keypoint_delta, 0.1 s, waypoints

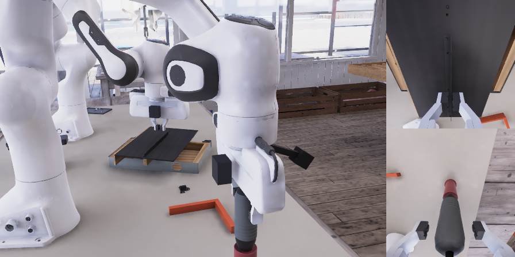R 76 293 511, 0 100 0, 22 0 -98, 66. L -125 361 1144, -3 100 0, 97 3 -25, 6. Camera 486, -1 31 95, 100 4 0

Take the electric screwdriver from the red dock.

R500501501500500499499500499 L500500499504500501496500503
